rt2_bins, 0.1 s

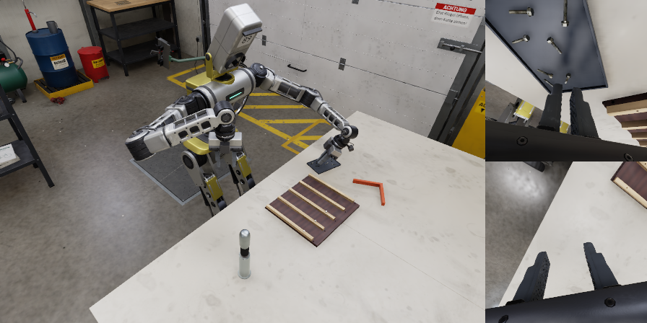R 328 -291 308, 0 0 -100, 76 65 0, 44. L 444 261 42, -41 -28 -87, 58 -81 -1, 12. Base. Camera 929 -897 1011, -51 59 -63, 76 65 0

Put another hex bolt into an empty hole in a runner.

0 128 128 128 128 128 128 152 127 127 126 128 128 126 228 128 128 128
